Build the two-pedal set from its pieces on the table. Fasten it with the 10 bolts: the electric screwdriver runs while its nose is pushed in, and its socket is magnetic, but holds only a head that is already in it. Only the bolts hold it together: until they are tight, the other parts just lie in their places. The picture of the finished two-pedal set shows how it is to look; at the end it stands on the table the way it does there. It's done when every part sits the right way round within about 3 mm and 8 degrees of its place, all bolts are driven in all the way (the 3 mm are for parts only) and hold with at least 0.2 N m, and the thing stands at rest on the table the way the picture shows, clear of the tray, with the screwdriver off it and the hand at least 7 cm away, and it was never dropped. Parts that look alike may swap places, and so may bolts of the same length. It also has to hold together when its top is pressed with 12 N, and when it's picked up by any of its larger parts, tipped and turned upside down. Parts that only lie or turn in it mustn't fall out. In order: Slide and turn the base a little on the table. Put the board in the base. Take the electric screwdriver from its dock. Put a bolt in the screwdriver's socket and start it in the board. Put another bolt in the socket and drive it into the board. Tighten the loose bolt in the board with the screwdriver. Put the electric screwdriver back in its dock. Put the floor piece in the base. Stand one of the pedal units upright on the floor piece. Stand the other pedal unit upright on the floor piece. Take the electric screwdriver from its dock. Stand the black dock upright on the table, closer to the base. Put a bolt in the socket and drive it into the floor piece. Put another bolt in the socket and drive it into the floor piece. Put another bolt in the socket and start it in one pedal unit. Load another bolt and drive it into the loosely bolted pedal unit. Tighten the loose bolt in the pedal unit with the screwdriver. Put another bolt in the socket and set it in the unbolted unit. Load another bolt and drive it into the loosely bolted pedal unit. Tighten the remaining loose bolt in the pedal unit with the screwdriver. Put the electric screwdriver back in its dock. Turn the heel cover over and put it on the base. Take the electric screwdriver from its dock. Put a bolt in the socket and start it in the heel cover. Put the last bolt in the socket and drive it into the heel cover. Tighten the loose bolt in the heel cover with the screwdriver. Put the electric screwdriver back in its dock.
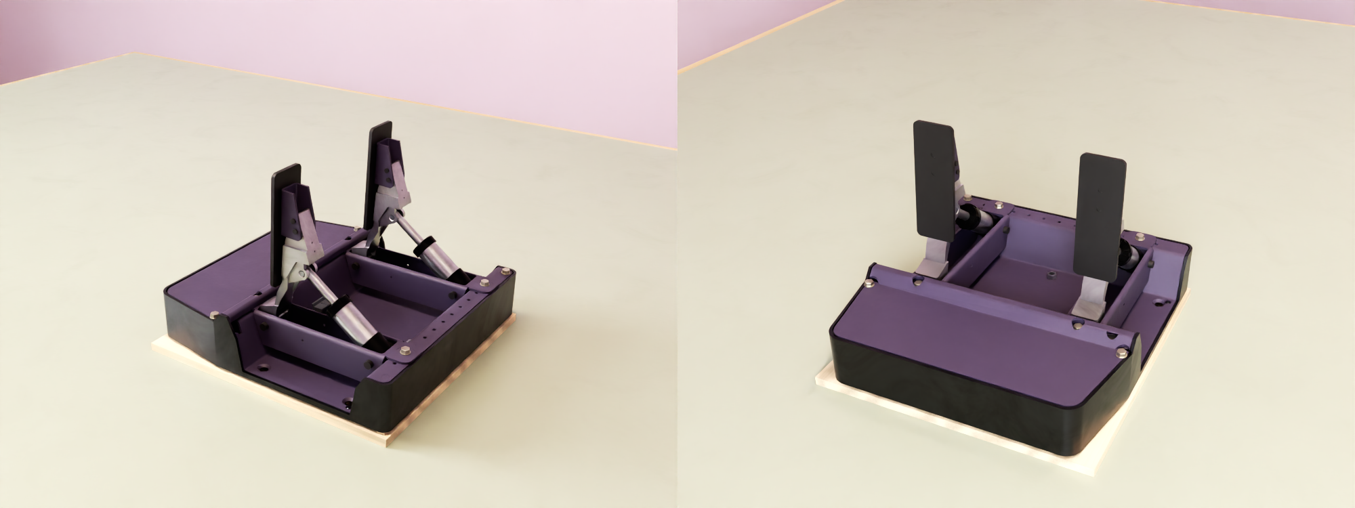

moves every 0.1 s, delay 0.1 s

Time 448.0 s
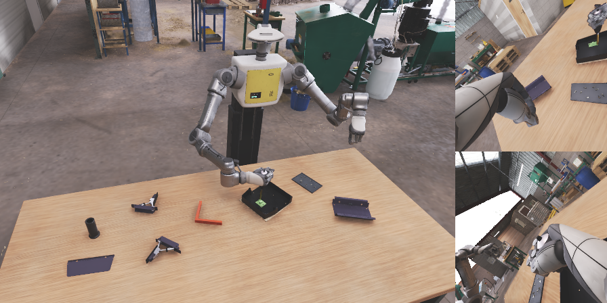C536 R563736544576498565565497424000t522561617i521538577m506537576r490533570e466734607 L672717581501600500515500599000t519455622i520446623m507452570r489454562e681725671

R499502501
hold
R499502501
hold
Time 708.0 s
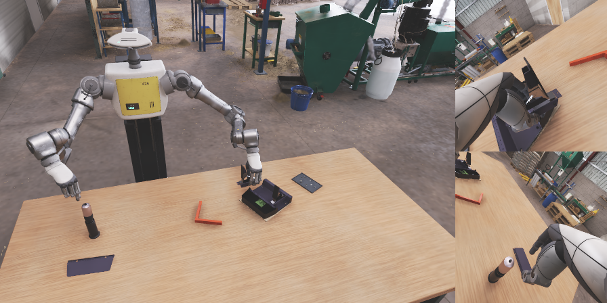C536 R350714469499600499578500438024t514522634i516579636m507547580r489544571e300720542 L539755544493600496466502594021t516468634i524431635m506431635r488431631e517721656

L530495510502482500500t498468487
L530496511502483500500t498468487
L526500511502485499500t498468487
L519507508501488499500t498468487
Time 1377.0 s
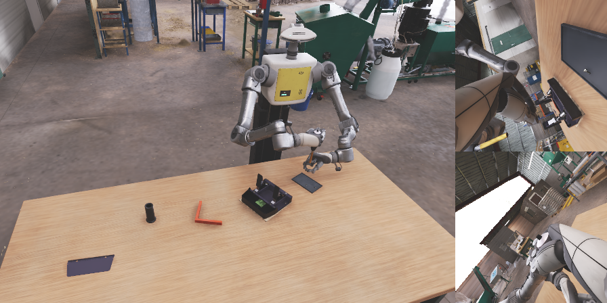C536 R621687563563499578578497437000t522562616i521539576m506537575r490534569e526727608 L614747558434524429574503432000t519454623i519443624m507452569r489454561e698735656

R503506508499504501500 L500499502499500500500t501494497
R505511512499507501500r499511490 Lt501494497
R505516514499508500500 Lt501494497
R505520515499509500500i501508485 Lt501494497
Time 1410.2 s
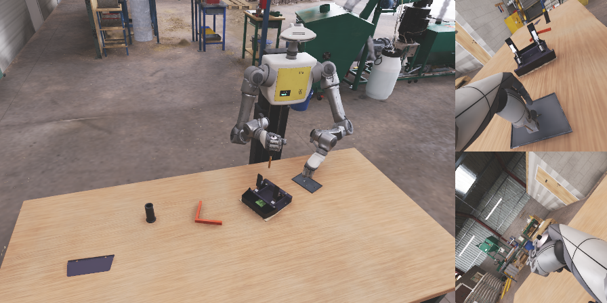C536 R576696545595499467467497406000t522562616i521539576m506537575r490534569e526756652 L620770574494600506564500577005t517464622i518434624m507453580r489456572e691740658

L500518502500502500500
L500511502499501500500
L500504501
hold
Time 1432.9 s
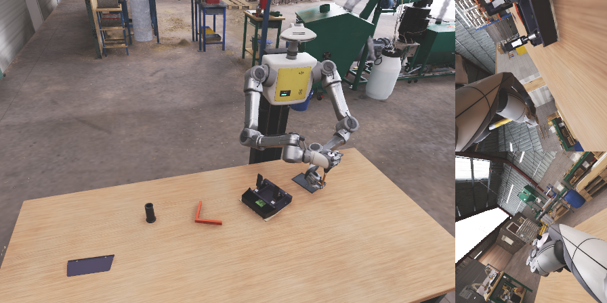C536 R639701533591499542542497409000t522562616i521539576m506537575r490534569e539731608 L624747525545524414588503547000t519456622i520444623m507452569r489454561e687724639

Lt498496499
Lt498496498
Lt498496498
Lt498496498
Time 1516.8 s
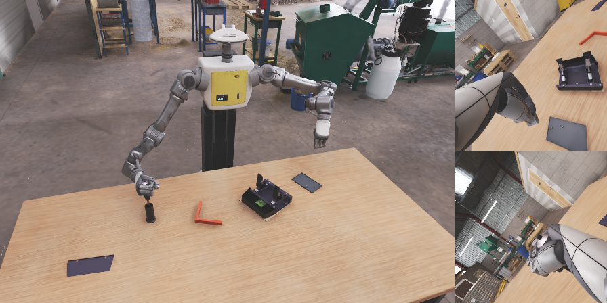C536 R432728495597499476476497403000t522562616i521539576m506538575r490534569e399740619 L621717567501600500516500599000t519454622i520444623m507452570r489455563e656683674

R500521501
R500515501501500501500m501509488
R500508501
R500503501
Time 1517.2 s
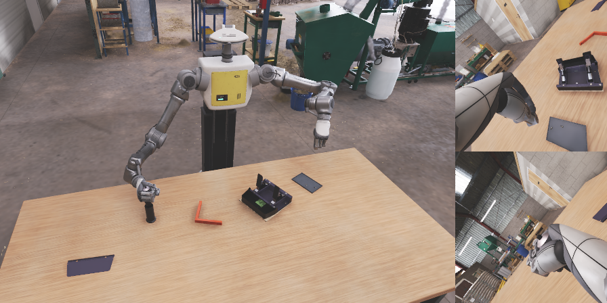C536 R431736495597499476476498403000t522562616i521539576m506538575r490534569e402742619 L621717567501600500516500599000t519454622i520444623m507452570r489455563e656683674

hold
hold
Ri501508485
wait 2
Rm500509488
R500499501
hold
R500501500
R501502500
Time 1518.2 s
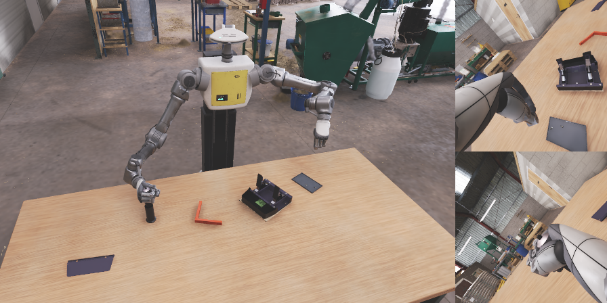C536 R431737495597500476476498403000t522562616i521539576m506538575r490534569e402742618 L621717567501600500516500599000t519454622i520444623m507452570r489455563e656683674

R501503501
R501503501499500501500
R500502501m499508488
R500501501
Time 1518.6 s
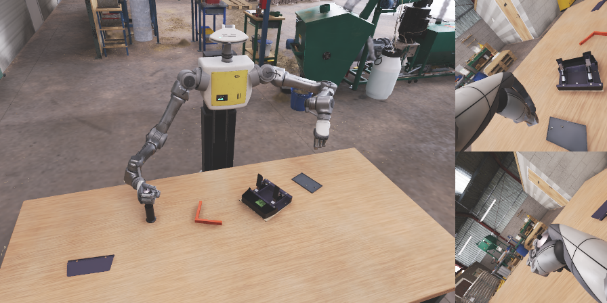C536 R432739494597500476476497403000t522562616i521539576m506538575r490534569e404743618 L621717567501600500516500599000t519454622i520444623m507452570r489455563e656683674

hold
hold
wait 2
Rm500509488
hold
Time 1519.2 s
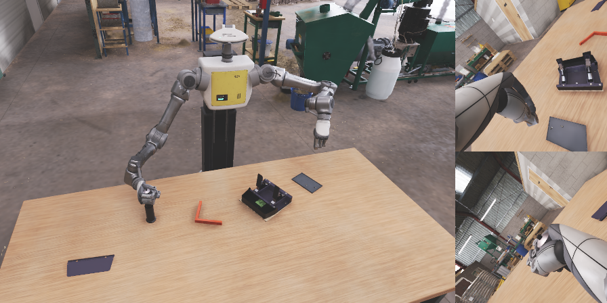C536 R432739494597501476476497403000t522562616i521539576m506538575r490534569e404742618 L621717567501600500516500599000t519454622i520444623m507452570r489455563e656683674

hold
R500500501500500498500t502510494i501504495m500503496r499504496
Rt501504501i500500506m500503500r499504497
Rt496484514i501505535m500506519r499501506
Rt492462520i503534557m500533549r498516542
Rt490444513i503572552m500564554r497547559
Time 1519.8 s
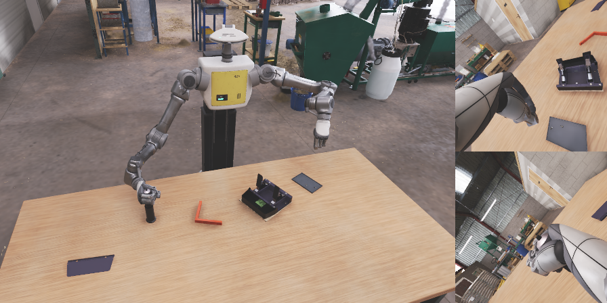C536 R432739494597500476476497403000t521556623i522539583m506539581r490534572e404742618 L621717568501600500516500599000t519454622i520444623m507452570r489455563e656683674

Rt493458503i502560526r498574548
Rt495467497i501538500m501535509r499555519
Rt498483497m501517500r502525501
Rm501511500r502513498
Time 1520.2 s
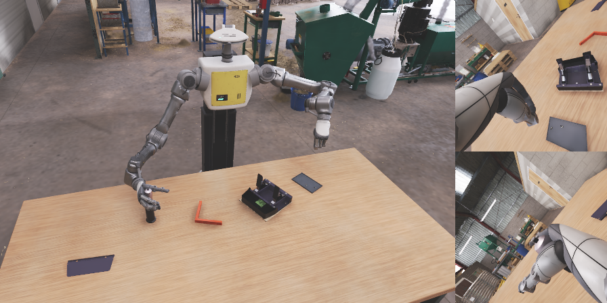C536 R432739494597499476476497403088t510499635i525606637m506601635r487600633e404743618 L621717567501600500516500599000t519454622i520444623m507452570r489455563e656683674

Rt500496499
Rm500503500
hold
R499499502
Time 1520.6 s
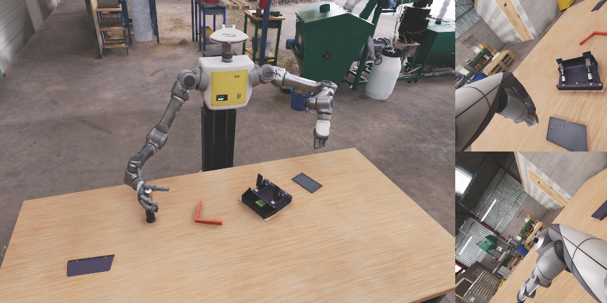C536 R432739494597499476476497403103t509490633i525612635m507612635r489613631e404743618 L621717567501600500516500599000t519454622i520444623m507452570r489455563e656683674

R496499502
R490499504
R483499506
R476499508
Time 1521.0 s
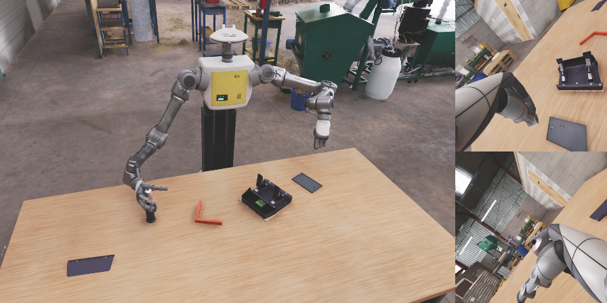C536 R429739495597499476476497403103t509490633i525612635m507613635r489613631e403742618 L621717567501600500516500599000t519454622i520444623m507452570r489455563e656683674

R470499509
R467499510
R465499510
R467499509
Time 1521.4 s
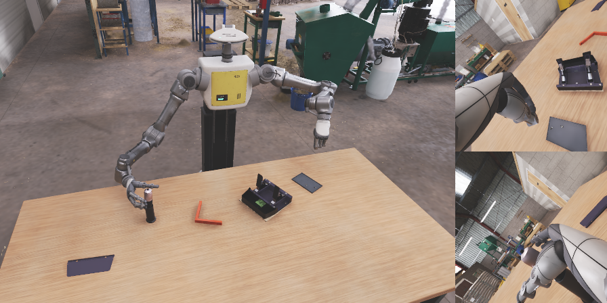C536 R417739499597499476476497403103t509490633i525612635m507613635r489613631e399741620 L621717567501600500516500599000t519454622i520444623m507452570r489455563e656683674

R472498508
R479497507
R486497505
R491498503
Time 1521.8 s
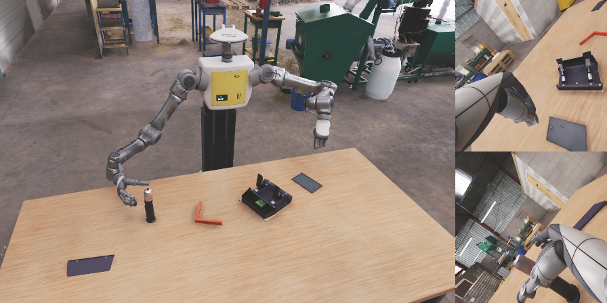C536 R405739503597499476476497403103t509490633i525612635m507613635r489613631e394738621 L621717567501600500516500599000t519454622i520444623m507452570r489455563e656683674

hold
hold
hold
hold
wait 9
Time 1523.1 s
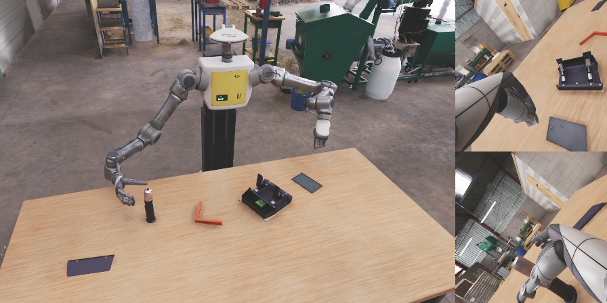C536 R404739503597499476476497403103t509490633i525612635m507613635r489613631e393738621 L621717567501600500516500599000t519454622i520444623m507452570r489455563e656683674

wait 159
B500499500
B501495500
B502489500
B503482500
B504475500
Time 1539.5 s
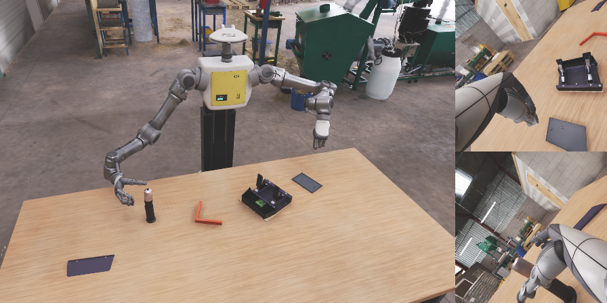C536 R403739502597499476476497403103t509490633i525612635m507613635r489613631e392738620 L620717567500600500516500599000t519454622i520444623m507452570r489455563e654683673

B506469499
B507463499
B508457500
B509452500
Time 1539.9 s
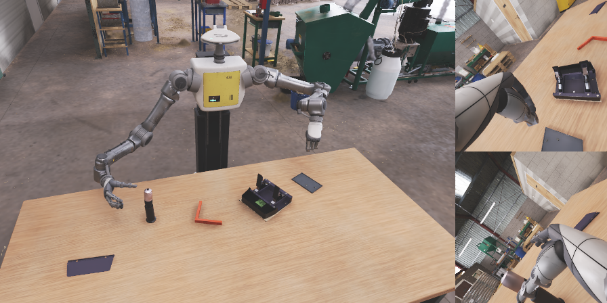C536 R391739497597499476476497403103t509490633i525612635m507613635r489613631e380738615 L608717561500600500516500599000t519454622i520444623m507452570r489455563e642683667

B510446499
B510442499
B511438499
B512434499
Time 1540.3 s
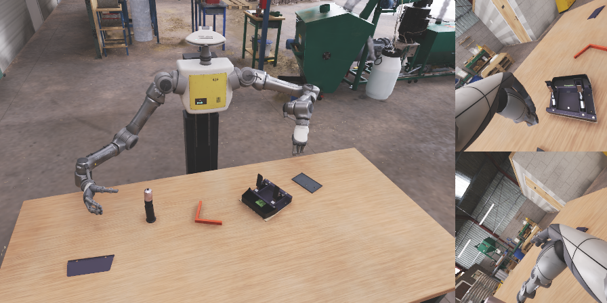C536 R370739487597499475475497403103t509490633i525612635m507613635r489613631e360738605 L587717551500600500517500599000t519454622i520444623m507452570r489455563e622683658

B513431499
B513429500
B513427500
B513426499
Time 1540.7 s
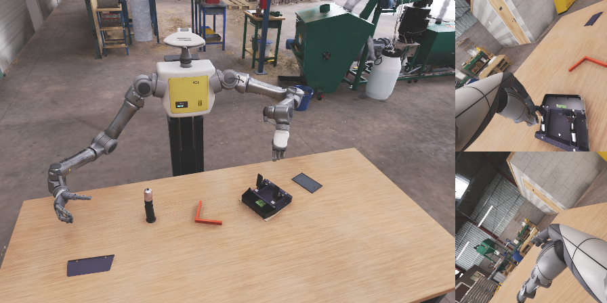C536 R344739475597499475475497403103t509490633i525612635m507613635r489613631e333738593 L561717538501600500517500599000t519454622i520444623m507452570r489455563e596683645

B513426499
B513426499
B513427499
B513429499
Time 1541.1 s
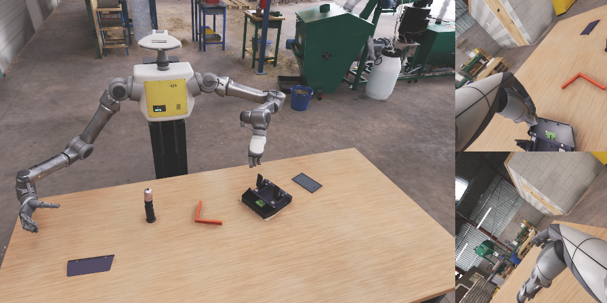C536 R311739460597499475475497403103t509490633i525612635m507613635r489613631e297738577 L528717523501600500517500599000t519454622i520444623m507452570r489455563e560683628

B513430499
B513432499
B512437499
B511440500
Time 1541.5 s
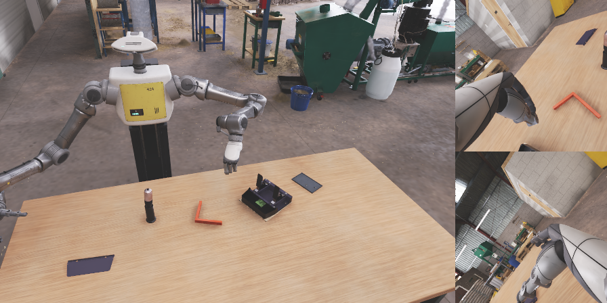C536 R287739449597499475475497403103t509490633i525612635m507613635r489613631e277738567 L504717511501600500517499599000t519454622i520444623m507452570r489455563e540683618

B510445500
B509450499
B508455499
B507460500
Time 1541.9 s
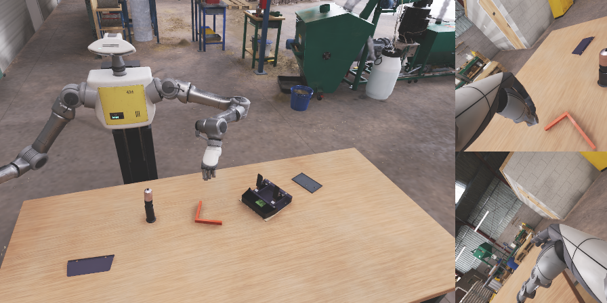C536 R264739439597499475475497403103t509490633i525612635m507613635r489613631e255738557 L482717501501600500517499598000t519454622i520444623m507452570r489455563e518683607

B506466500
B505473499
B504479500
B502486500
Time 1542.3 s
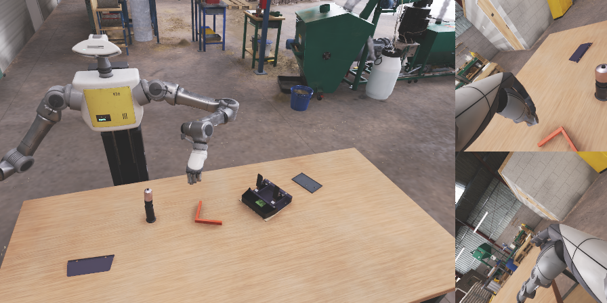C536 R250739432597499475475497403103t509490633i525612635m507613635r489613631e242738551 L468717494501600500518499598000t519454622i520444623m507452570r489455563e504683601

B501493500
hold
hold
hold
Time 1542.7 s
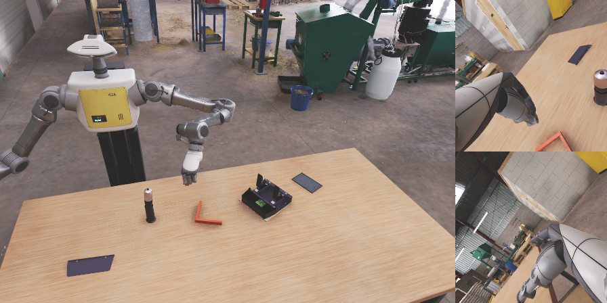C536 R247739431597499475475497403103t509490633i525612635m507613635r489613631e238738550 L465717493501600500517499598000t519454622i520444623m507452570r489455563e501683599

hold
hold
hold
hold
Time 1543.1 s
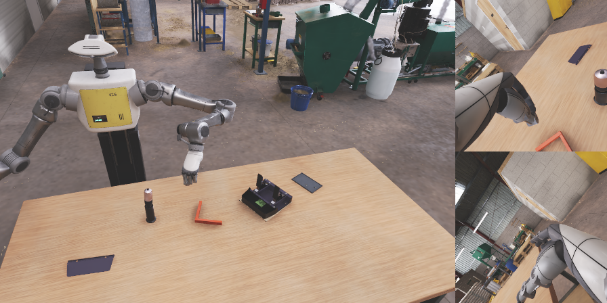C536 R247739431597499475475497403103t509490633i525612635m507613635r489613631e238738549 L465717493501600500517499598000t519454622i520444623m507452570r489455563e501683599

hold
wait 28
Ri499500500m500496500
Ri497500500m499475496r499483501
Ri494500500m499446477r498454491
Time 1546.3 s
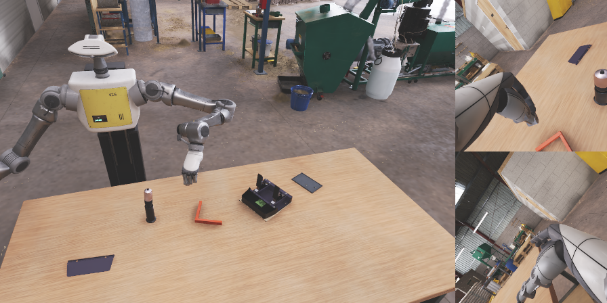C536 R247739431597499475475497403103t509490633i524613635m507609635r489613631e238738549 L465717493501600500517500598000t519454622i520444623m507452570r489455563e501683599

Ri493500500m500444458r500435460
Rm500467455r501453443
Rm501488474r502481454
Rm501497491
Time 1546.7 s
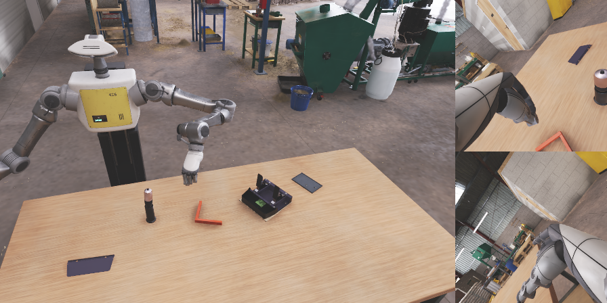C536 R247739431597499475475497403074t509490633i517612634m506548586r489544577e238738549 L465717493501600500517500598000t519454622i520444623m507452570r489455563e501683599

Rm501499494r501500494
Rr500500498
Rm500500496
hold
